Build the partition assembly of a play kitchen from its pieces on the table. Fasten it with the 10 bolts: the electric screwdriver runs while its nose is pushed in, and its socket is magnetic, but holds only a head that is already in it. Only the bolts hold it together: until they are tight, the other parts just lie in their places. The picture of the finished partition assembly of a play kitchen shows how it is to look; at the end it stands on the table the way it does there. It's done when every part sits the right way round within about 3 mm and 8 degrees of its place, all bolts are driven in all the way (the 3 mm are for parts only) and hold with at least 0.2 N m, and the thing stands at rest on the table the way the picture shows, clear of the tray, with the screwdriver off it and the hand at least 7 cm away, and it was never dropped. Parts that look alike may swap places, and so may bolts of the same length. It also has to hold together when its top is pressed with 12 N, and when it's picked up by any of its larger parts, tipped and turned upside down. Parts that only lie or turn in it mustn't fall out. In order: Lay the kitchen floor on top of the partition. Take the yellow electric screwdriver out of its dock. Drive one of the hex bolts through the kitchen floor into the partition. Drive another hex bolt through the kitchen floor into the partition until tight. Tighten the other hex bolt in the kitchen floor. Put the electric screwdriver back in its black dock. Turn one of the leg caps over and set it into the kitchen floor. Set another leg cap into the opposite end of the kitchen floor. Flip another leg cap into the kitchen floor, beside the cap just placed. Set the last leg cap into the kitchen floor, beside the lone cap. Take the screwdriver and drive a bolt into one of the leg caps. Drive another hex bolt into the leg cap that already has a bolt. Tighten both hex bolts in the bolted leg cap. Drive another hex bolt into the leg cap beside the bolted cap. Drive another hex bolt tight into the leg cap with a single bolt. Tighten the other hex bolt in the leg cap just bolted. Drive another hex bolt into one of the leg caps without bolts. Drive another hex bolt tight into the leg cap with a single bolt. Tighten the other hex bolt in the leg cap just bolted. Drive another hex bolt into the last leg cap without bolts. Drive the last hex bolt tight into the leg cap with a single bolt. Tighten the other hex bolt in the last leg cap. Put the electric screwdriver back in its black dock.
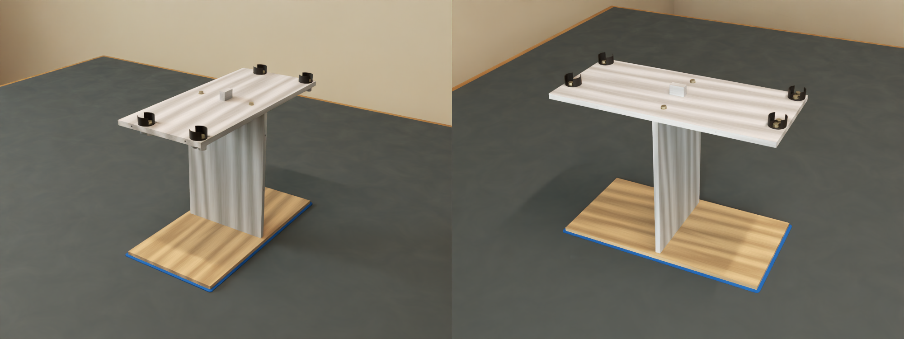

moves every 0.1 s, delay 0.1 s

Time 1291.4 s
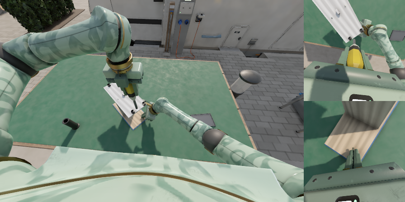C557 R483667327444583506510499599002e560604272 L481583313508600503599493490033e407545311 E505557

R514476496500500505500 L532487506499500492500
R515467493501500509500 L529489506499500492500
R517462491501500513500 L523490505500500493500
R519459489501499515500 L517492503500500495500
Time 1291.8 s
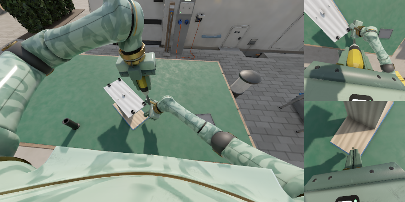C557 R488658326438578507511499599002e570605269 L493578316518598501598482491033e415546314 E505557

R520457489501499517500 L510495502
R519456489501500518500e531500478 L505498501
R519456489501500518500 L501499500501500499500
R519456489501499518500
